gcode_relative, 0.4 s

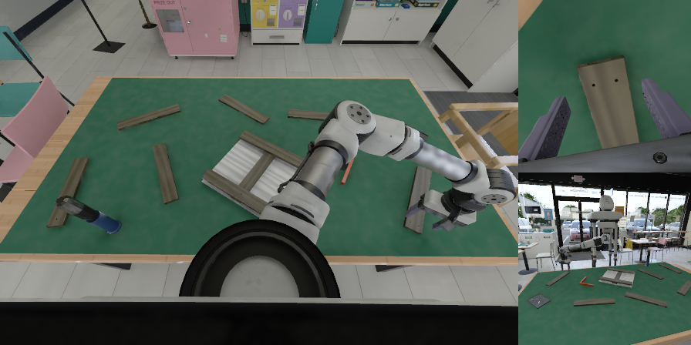R 458 -521 49, 0 0 -100, 51 86 0, 72. Base. Camera 239 0 672, 53 0 -85, 1 -100 0

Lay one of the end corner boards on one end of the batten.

G91 G1 X1.1 Y-0.6 Z-3.3 A0.0 B0.0 C0.0 S67.0
